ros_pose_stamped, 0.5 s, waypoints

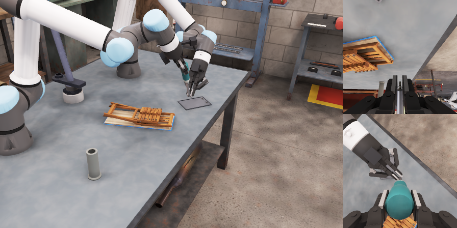R 591 29 292, 13 61 -78, 72 -60 -35, 34. L 587 143 131, 2 -68 -74, 100 4 -1, 7. Camera 1077 -1069 772, -38 78 -51, 89 45 3
right_pose: {position: {x: 0.5910, y: 0.0285, z: 0.2919}, orientation: {x: -0.874, y: -0.357, z: -0.184, w: 0.274}}
right_gripper: {position: 0.0340}
left_pose: {position: {x: 0.5872, y: 0.1425, z: 0.1314}, orientation: {x: 0.644, y: 0.673, z: -0.256, w: 0.257}}
left_gripper: {position: 0.0075}

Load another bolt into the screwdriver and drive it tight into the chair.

right_pose: {position: {x: 0.5732, y: 0.0195, z: 0.3319}, orientation: {x: -0.894, y: -0.338, z: -0.168, w: 0.242}}
right_gripper: {position: 0.0000}
left_pose: {position: {x: 0.5870, y: 0.1873, z: 0.1614}, orientation: {x: 0.612, y: 0.729, z: -0.240, w: 0.193}}
left_gripper: {position: 0.0090}
